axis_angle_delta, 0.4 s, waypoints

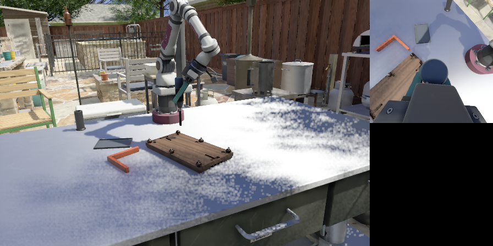R 302 -65 184, -32 -48 -82, -83 55 0, 34. Camera 1343 -471 444, -88 37 -31, 40 92 -3

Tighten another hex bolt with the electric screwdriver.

position: 8.3 2.7 0.5; rotation: 0.02 -0.01 -1.00 6.5; gripper: 0.0
